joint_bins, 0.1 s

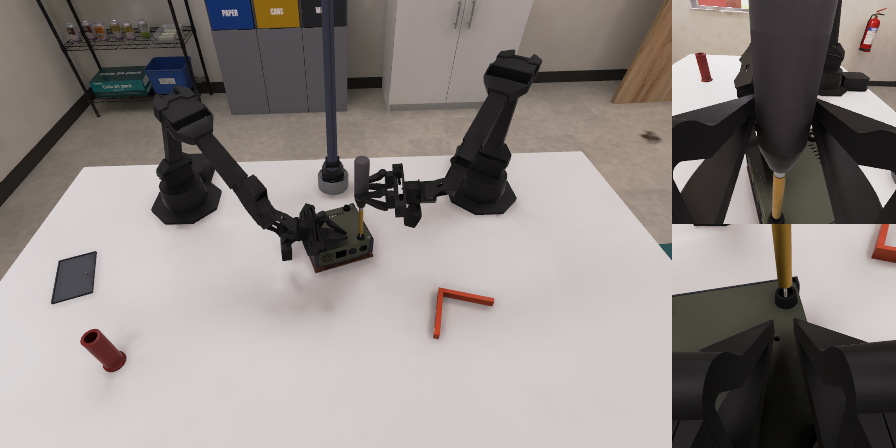R joints 48 26 101 82 44 67, 311 21 88, -16 85 -51, 98 19 0, 14. L joints 38 4 119 104 59 54, 304 64 232, -8 -99 -12, -100 9 0, 35. Camera 974 6 810, -70 0 -71, 2 100 -2

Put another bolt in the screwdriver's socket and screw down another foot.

128 128 128 128 128 128 54 128 128 128 128 128 127 95
